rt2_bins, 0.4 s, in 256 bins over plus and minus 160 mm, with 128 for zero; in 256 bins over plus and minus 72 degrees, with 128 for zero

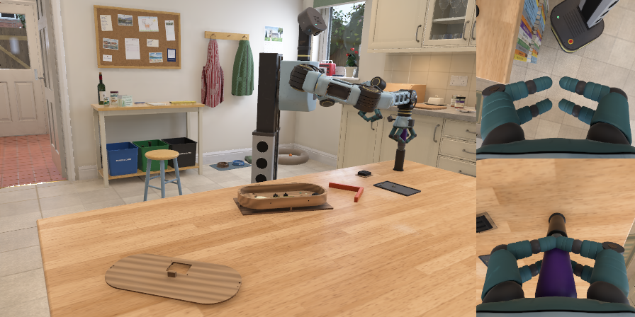R 529 -31 882, 1 -4 -100, 76 65 -2, 0, tips 19 -5 106, 19 6 105, -19 14 108, -19 -13 108. L 403 291 933, -17 -30 -94, -86 50 0, 8, tips 19 12 109, 19 -12 109, -19 -12 109, -19 12 109. Base. Camera 211 -1849 1228, -24 94 -25, 97 25 2

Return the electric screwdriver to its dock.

0 128 128 128 128 128 128 153 128 102 141 128 158 143 128 155 144 128 99 145 128 128 128 128 128 128 237 128 128 128 128 128 128 128 128 128 128 128 128 128 128 128
